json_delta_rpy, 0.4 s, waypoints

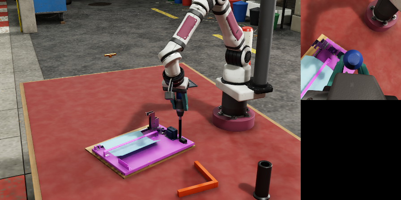R 283 95 917, -32 -35 -88, -75 66 1, 29. Camera 795 1218 1456, -31 -87 -38, -94 34 -2

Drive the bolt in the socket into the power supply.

{"arm": {"position": {"x": 1.3, "y": 1.2, "z": 0.0}, "rotation": {"roll": -0.2, "pitch": -0.2, "yaw": 0.0}, "grip": 0.00}}
